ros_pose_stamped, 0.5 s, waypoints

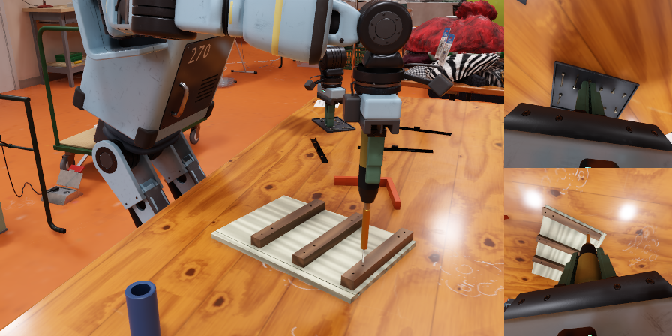R 607 -413 195, 0 0 -100, 35 -94 0, 32. L 319 400 15, 0 0 -100, -65 76 0, 2. Base. Camera 729 -1104 471, -39 84 -37, 91 41 -2
right_pose: {position: {x: 0.6075, y: -0.4129, z: 0.1947}, orientation: {x: 0.984, y: 0.177, z: 0.000, w: 0.001}}
right_gripper: {position: 0.0323}
left_pose: {position: {x: 0.3191, y: 0.4001, z: 0.0150}, orientation: {x: 0.346, y: -0.938, z: 0.000, w: 0.001}}
left_gripper: {position: 0.0017}
base: {forward: 0.0000, left: 0.0000, turn_left: 0.000}

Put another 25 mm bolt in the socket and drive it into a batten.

right_pose: {position: {x: 0.6074, y: -0.4126, z: 0.1829}, orientation: {x: 0.984, y: 0.176, z: 0.001, w: 0.000}}
right_gripper: {position: 0.0000}
left_pose: {position: {x: 0.3188, y: 0.4003, z: 0.0150}, orientation: {x: 0.346, y: -0.938, z: 0.001, w: 0.001}}
left_gripper: {position: 0.0004}
base: {forward: -0.0002, left: -0.0002, turn_left: 0.000}
